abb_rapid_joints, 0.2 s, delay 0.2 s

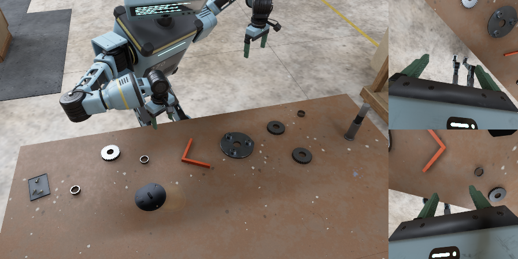R joints 124 62 -82 127 -82 98 -114, 405 -264 184, 0 0 -100, 0 -100 0, 73. L joints -4 139 53 102 129 -87 47, 467 245 336, 1 0 -100, 0 -100 0, 110. Torso joints 360. Base. Camera 1146 -776 1078, -50 47 -73, 69 72 -1
T_ROB_R: MoveAbsJ [123.8,61.6,-81.8,127.3,-81.8,97.8,-113.6], vmax, fine, tool0;
T_ROB_R: g_MoveTo 73.2;
T_ROB_L: MoveAbsJ [-4.2,138.8,52.8,102.4,128.5,-87.2,46.6], vmax, fine, tool0;
T_ROB_L: g_MoveTo 110.0;
Set_torso [359.7];
Set_base [0.0,0.0,0.0];

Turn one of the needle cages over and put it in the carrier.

T_ROB_R: MoveAbsJ [114.6,72.7,-85.1,127.2,-91.9,90.5,-125.7], vmax, fine, tool0;
T_ROB_R: g_MoveTo 62.7;
T_ROB_L: MoveAbsJ [-4.4,138.7,52.7,102.5,128.4,-87.0,46.7], vmax, fine, tool0;
